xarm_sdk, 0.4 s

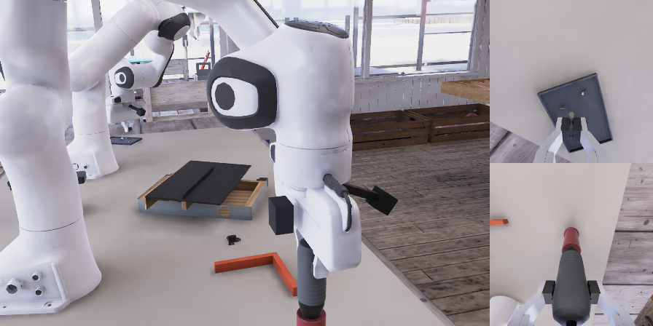R 443 -705 191, 0 0 -100, 0 -100 0, 38. L 162 720 56, 5 -13 -99, -74 -67 5, 2. Camera 260 -1189 486, 19 93 -31, 98 -21 -4
right.set_servo_cartesian([442.7, -705.1, 191.5, -179.9, 0.1, 0.2])
right.set_gripper_position(400)
left.set_servo_cartesian([162.4, 719.8, 56.0, 176.9, -7.5, -47.8])
left.set_gripper_position(22)

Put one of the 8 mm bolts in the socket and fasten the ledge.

right.set_servo_cartesian([443.3, -705.6, 232.3, -179.9, 0.1, 0.2])
right.set_gripper_position(0)
left.set_servo_cartesian([249.6, 689.4, 66.4, 174.1, -15.8, -51.1])
left.set_gripper_position(41)
